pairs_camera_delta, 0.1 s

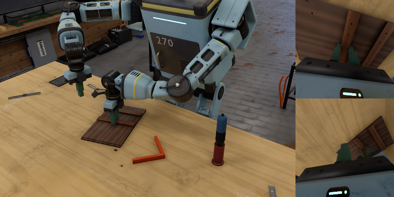R -305 -22 1429, 3 87 50, 77 -34 54, 0. L -153 100 1467, 2 87 49, 35 -47 81, 25. Base. Camera 836, -3 -87 -50

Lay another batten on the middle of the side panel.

R: position x=+0 y=+0 z=+0 grip=+1 | L: position x=+1 y=+1 z=+1 rotation rx=-0.1 ry=+0.1 rz=-0.3 grip=+13 | base forward=+0 left=+0 turn_left=+0.0
